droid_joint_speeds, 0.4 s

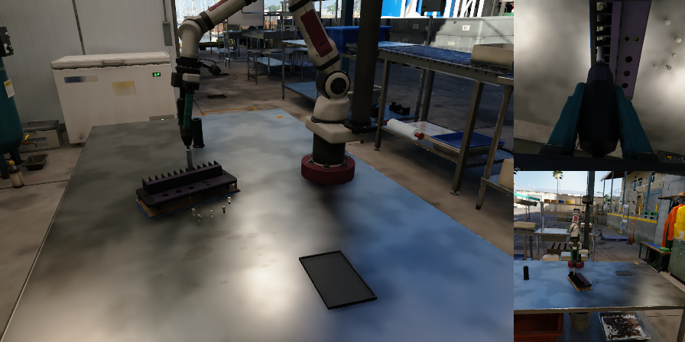R joints 5 21 98 -12 59 -36, 439 -27 208, 18 4 -98, -22 98 0, 33. Camera 518 965 480, -25 -88 -40, -96 29 -2

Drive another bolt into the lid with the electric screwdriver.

[-0.15, -0.07, -0.16, -0.15, 0.27, 0.23, 1.00]
